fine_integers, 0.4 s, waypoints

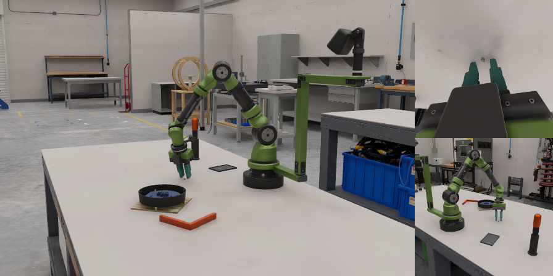R 273 -201 22, -26 -21 -94, 64 -77 -1, 24. Camera 933 1552 513, -39 -90 -17, -92 40 0
27259,-20103,2213,28186,10153,-4878,2388

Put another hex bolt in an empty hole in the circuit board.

27813,-19587,3557,25310,9162,-10490,2388
